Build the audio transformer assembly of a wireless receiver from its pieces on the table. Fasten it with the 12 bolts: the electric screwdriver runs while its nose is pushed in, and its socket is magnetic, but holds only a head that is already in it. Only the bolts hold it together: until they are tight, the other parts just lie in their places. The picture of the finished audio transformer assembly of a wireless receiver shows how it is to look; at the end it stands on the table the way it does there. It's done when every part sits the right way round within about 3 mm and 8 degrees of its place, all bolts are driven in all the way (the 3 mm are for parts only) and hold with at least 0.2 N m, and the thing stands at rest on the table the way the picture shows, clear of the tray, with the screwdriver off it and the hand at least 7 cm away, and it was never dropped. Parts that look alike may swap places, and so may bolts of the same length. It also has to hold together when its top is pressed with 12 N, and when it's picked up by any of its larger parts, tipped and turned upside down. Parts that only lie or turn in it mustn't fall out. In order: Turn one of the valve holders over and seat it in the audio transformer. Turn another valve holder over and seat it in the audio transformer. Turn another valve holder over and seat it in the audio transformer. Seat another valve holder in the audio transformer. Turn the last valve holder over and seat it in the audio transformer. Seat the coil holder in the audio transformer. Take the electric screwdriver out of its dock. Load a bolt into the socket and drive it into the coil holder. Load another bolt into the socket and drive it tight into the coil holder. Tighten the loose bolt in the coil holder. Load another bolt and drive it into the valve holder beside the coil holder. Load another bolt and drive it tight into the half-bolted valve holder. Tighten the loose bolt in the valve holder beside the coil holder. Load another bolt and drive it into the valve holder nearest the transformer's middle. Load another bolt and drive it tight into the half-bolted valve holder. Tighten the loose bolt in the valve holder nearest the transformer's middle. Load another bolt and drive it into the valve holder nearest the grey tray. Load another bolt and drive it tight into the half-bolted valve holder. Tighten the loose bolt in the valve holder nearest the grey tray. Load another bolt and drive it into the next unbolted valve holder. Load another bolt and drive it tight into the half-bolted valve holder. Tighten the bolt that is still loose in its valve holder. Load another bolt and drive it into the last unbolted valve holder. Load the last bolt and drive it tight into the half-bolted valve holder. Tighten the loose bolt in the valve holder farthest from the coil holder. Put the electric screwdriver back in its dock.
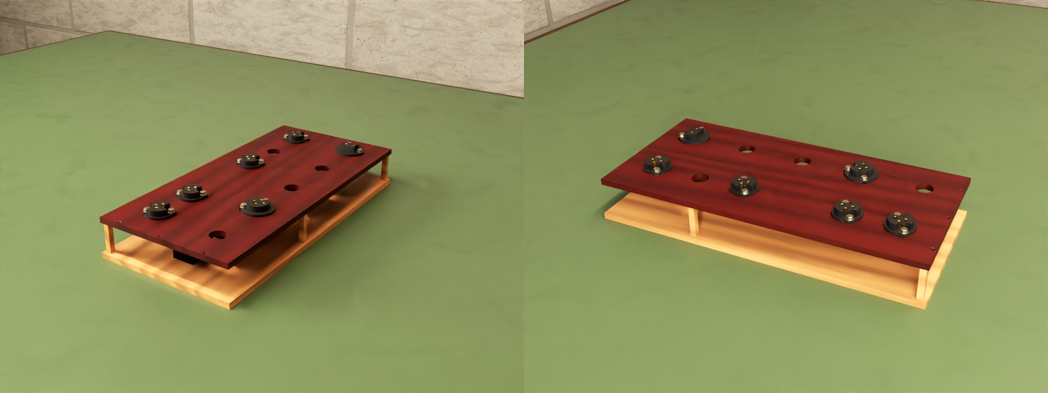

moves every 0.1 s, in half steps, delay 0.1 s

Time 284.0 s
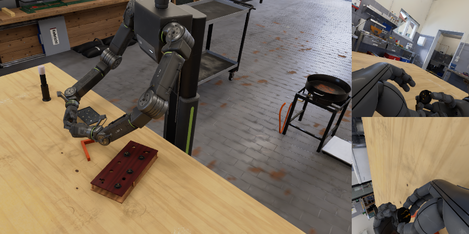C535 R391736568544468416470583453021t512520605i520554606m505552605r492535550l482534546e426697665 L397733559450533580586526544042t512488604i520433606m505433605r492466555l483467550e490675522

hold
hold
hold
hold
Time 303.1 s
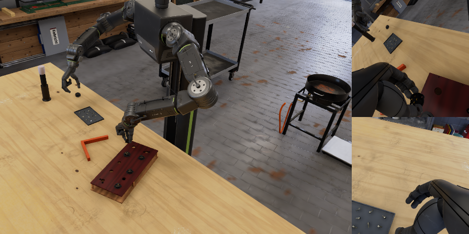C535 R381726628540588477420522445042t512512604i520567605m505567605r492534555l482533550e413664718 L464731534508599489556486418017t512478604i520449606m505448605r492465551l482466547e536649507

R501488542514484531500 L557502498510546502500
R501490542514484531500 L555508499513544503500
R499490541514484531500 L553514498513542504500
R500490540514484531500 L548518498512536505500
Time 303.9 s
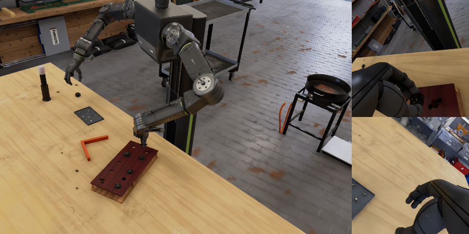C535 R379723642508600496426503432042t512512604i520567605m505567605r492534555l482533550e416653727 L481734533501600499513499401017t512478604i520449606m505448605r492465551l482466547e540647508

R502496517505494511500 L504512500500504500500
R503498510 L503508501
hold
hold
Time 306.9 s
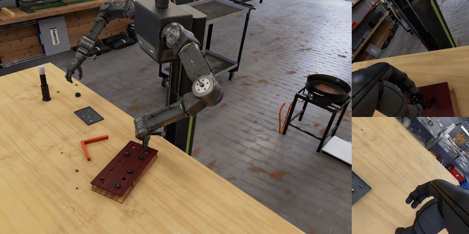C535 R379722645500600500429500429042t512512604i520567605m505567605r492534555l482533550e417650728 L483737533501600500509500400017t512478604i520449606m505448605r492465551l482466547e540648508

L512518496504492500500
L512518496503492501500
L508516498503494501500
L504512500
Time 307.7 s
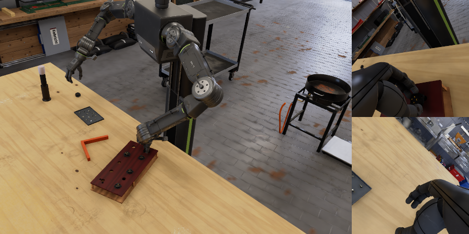C535 R379722645500600500429500429042t512512604i520567605m505567605r492534555l482533550e417650728 L484742532500600503515503401017t512478604i520449606m505448605r492465551l482466547e540650509

hold
hold
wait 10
L501502502
L501504502
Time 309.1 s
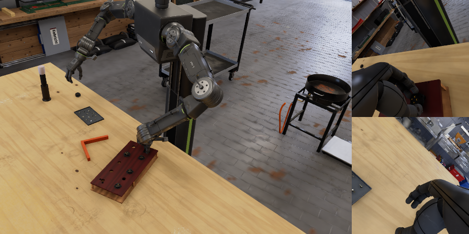C535 R379722645500600500429500429042t512512604i520567605m505567605r492534555l482533550e417650728 L485743532500600503515503401017t512478604i520449606m505448605r492465551l482466547e540650509

L500506500
L500506500
hold
L501504502
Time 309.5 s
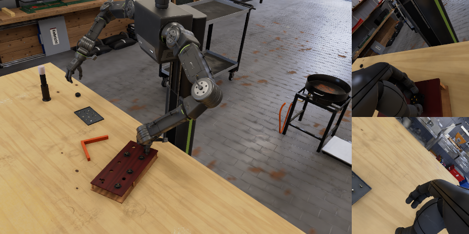C535 R379722645500600500429500429042t512512604i520567605m505567605r492534555l482533550e417650728 L484744532500600503515503401017t512478604i520449606m505448605r492465551l482466547e539651509

L501502502t500497500i500502500
Lt500499500i500501500
Lt500501500i500499500m500499500
Lt500501500i500498500m500498500
Lt500502500i500497500m500497500
Lt500503500i500497500m500497500
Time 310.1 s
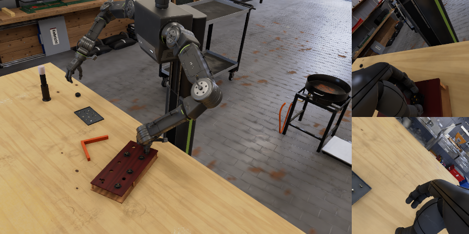C535 R379722645500600500429500429042t512512604i520567605m505567605r492534555l482533550e417650728 L484744532500600503515503401019t512479604i520448606m505447605r492465551l482466547e539651509

Lt500507500i500493500m500493500r500500501l500500501
Lt500508500i500492499r500500502
Lt500508500i500494499l500501502
Lt500506500r500501503l500501502
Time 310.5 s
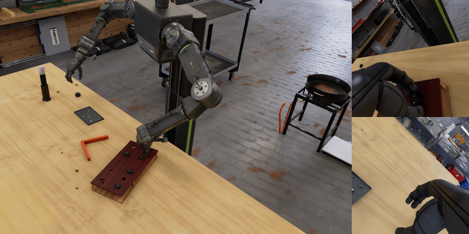C535 R379722645500600500429500429042t512512604i520567605m505567605r492534555l482533550e417650728 L484744532500600503515503401026t512481604i520443606m505442605r492465552l482466547e539651509

Lt500505500l500501502
L502496499
L502492499t500503501l500500501
L501484502t500499501
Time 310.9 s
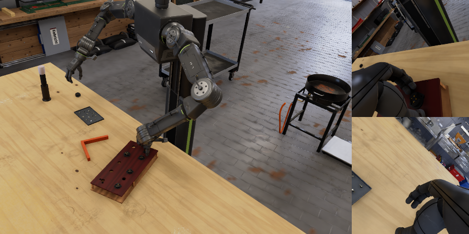C535 R379722645500600500429500429042t512512604i520567605m505567605r492534555l482533550e417650728 L484744532500600503515503401035t512487604i520439605m505439605r492466555l482467549e539651509

L500478500t500502500i500495500m500494500
L497470495t501500500
L494466488
L492466484t500499500i500498500
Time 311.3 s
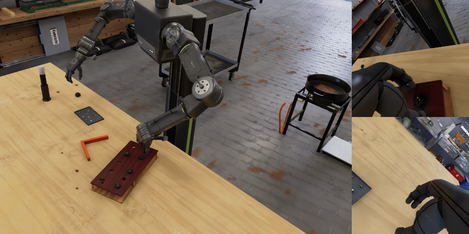C535 R379722645500600500429500429042t512512604i520567605m505567605r492534555l482533550e417650728 L484741532500600503515503401041t512489604i520435605m505435605r492466555l482467550e540649509

L490472485
L495482489
L497490495
hold
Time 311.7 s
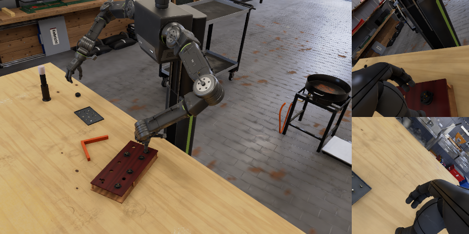C535 R379722645500600500429500429042t512512604i520567605m505567605r492534555l482533550e417650728 L482736529500600503515503401042t513488604i520434605m505434605r492466555l482467550e540647508

hold
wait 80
L503496501
L503488501
L501478502
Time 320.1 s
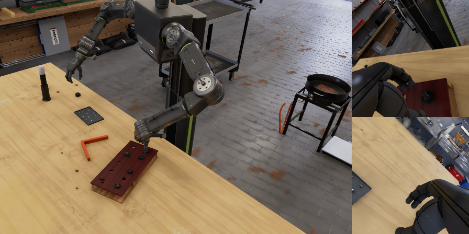C535 R379722645500600500429500429042t512512604i520567605m505567605r492534555l482533550e417650728 L482735529500600503515503401042t513488604i520434605m505434605r492466555l482467550e540647508

L501472502
L501472502
hold
hold
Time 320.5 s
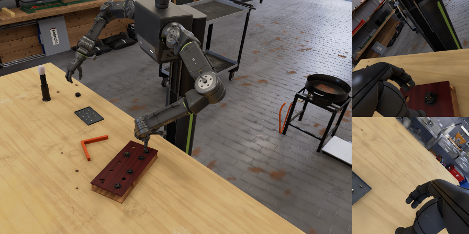C535 R379722645500600500429500429042t512512604i520567605m505567605r492534555l482533550e417650728 L482731529500600503515503401042t513488604i520434605m505434605r492466555l482467550e542644508

hold
L500498500
hold
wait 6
B500499498
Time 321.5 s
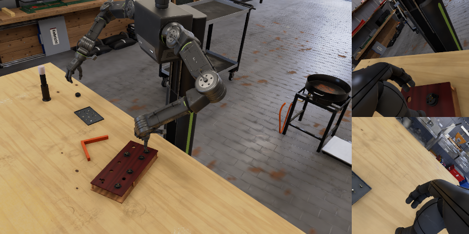C535 R379722645500600500429500429042t512512604i520567605m505567605r492534555l482533550e417650728 L482730529500600503515503401042t513488604i520434605m505434605r492466555l482467550e542644508

B501495489
B502488474
B502481460
B502475448
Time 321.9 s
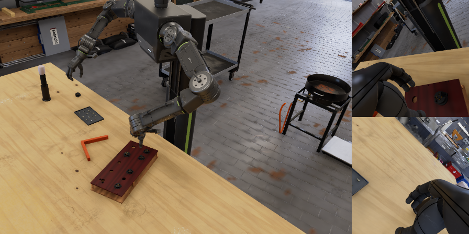C535 R379722651500600501427500432042t512512604i520567605m505567605r492534555l482533550e419650733 L477731531500600503511503401042t513488604i520434605m505434605r492466555l482467550e536644508

B503470438
B503467432
B503466429
B503467429
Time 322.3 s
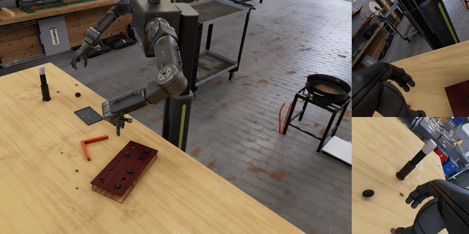C535 R377722689500600500414500449042t512512604i520567605m505567605r492534555l482533550e431650757 L449730551501600503491503400042t513488604i520434605m505434605r492466555l482467550e506644515

B503469433
B503472440
B502476451
B502482463
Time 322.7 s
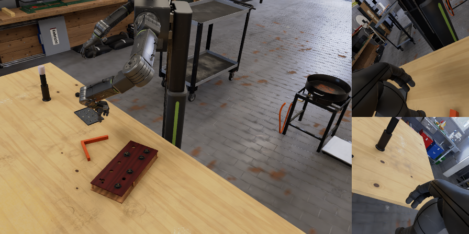C535 R382722720500600500407500464042t512512604i520567605m505567605r492534555l482533550e451650781 L429730572501600502473503404042t513488604i520434605m505434605r492466555l482467550e475644528

B501489478
hold
hold
hold
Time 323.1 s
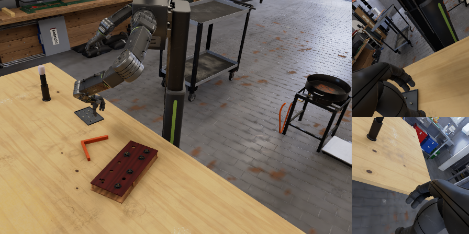C535 R386722734500600500404500472042t512512604i520567605m505567605r492534555l482533550e459650788 L422730583501600502466502406042t513488604i520434605m505434605r492466555l482467550e464644535

hold
hold
hold
hold
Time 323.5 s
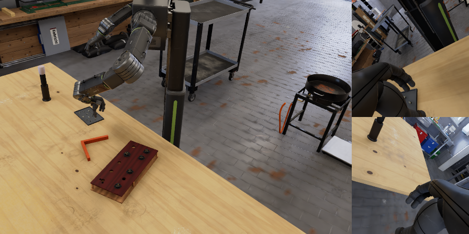C535 R386722733500600500404500471042t512512604i520567605m505567605r492534555l482533550e459650788 L422730582501600503466503406042t513488604i520434605m505434605r492466555l482467550e464644535

hold
hold
hold
hold
hold
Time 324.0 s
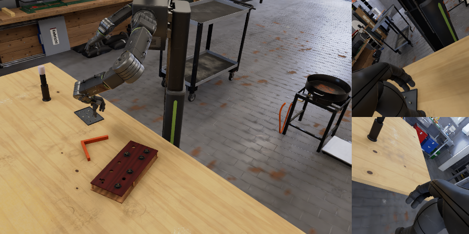C535 R386722733500600500404500471042t512512604i520567605m505567605r492534555l482533550e459650788 L422730582501600503466503406042t513488604i520434605m505434605r492466555l482467550e464644535

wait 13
L498500505501498502500
L491500518504496503500
L479504538509490504500
L465508563516482510500
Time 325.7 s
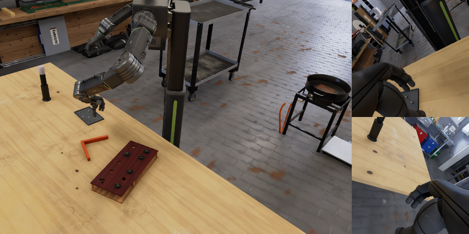C535 R386722733500600500404500471042t512512604i520567605m505567605r492534555l482533550e459650788 L421731583500600504468504405042t513488604i520434605m505434605r492466555l482467550e464644535

L453510583523476513500
L446510595526470516500
L440510603527468518500
L439512604527466518500
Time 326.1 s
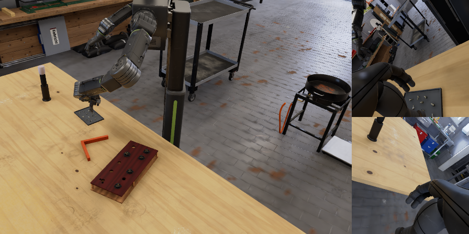C535 R386722733500600500404500471042t512512604i520567605m505567605r492534555l482533550e459650788 L412732597492598515480514403042t513488604i520434605m505434605r492466555l482467550e461650537

L439512604528466515500
L440506598529464512500
L445498594528462510500
L451494588527462509500e488550529
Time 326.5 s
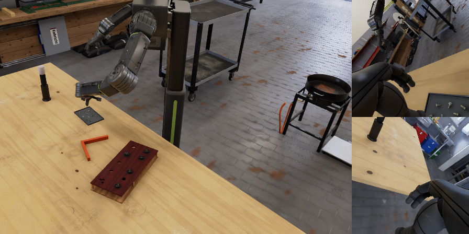C535 R386722733500600500404500471042t512512604i520567605m505567605r492534555l482533550e459650788 L401734615481594528498528404042t512488604i520434605m505434605r492466555l482467550e458660541

L451490584529460508500
L450488582528460506500
L450488577527460504500
L452490572526460502500
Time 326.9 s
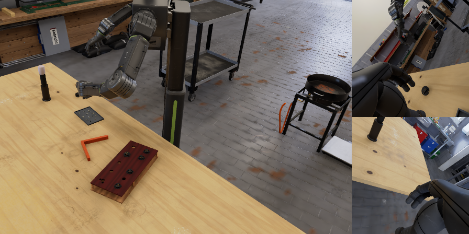C535 R386722733500600500404500471042t512512604i520567605m505567605r492534555l482533550e459650788 L393733628471589536516541410042t513488604i520434605m505434605r492466555l482467550e456669547

L455494566527460500500
L461496556526460498500
L466496547525458496500
L466494540524458494500
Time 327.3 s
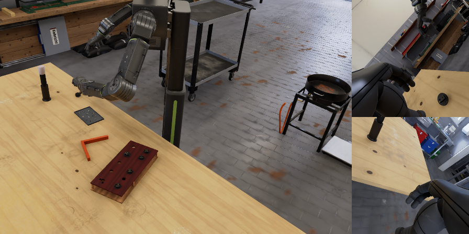C535 R386722733500600500404500471042t512512604i520567605m505567605r492534555l482533550e459650788 L384731641462582542537555425042t513488604i520434605m505434605r492466555l482467550e455679554

L467494537523458493500
L467494537522458491500
L469496536522460491500e511546553
L472496533522460491500
